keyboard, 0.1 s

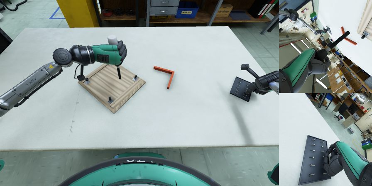R 604 556 364, 3 100 2, 88 -4 47, 0, tips 17 41 105, 19 54 107, 7 45 65, -10 42 58, -22 41 53. L -66 309 422, 41 13 90, -89 -15 43, 0, tips 35 -63 103, 20 -37 69, 6 -36 69, -9 -32 66, -21 -30 64. Base. Head 0 52. Camera 561, 0 84 54, 100 0 0

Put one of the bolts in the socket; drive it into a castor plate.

R> thumb 1 1 0
